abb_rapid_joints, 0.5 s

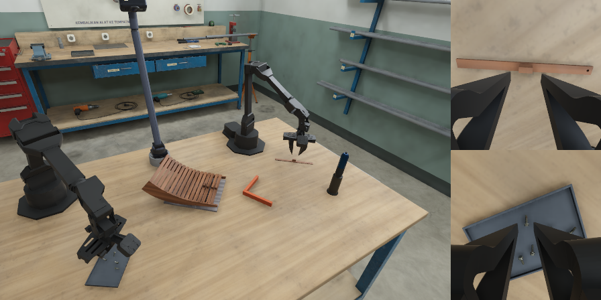R joints 23 28 87 -4 77 -15, 455 -315 41, -16 -14 -98, -64 77 -1, 17. L joints -28 -5 131 0 54 -66, 306 602 53, 1 0 -100, 62 78 1, 32. Camera 1048 -253 751, -72 43 -54, 49 87 4
T_ROB_R: MoveAbsJ [23.3,27.8,86.9,-3.8,77.0,-15.1], vmax, fine, tool0;
T_ROB_R: g_MoveTo 16.5;
T_ROB_L: MoveAbsJ [-28.2,-4.9,130.5,0.0,54.0,-66.5], vmax, fine, tool0;
T_ROB_L: g_MoveTo 31.8;

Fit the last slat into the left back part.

T_ROB_R: MoveAbsJ [23.2,27.9,87.0,-3.8,77.0,-15.1], vmax, fine, tool0;
T_ROB_R: g_MoveTo 16.6;
T_ROB_L: MoveAbsJ [-28.3,-4.1,131.2,-0.2,52.7,-66.3], vmax, fine, tool0;
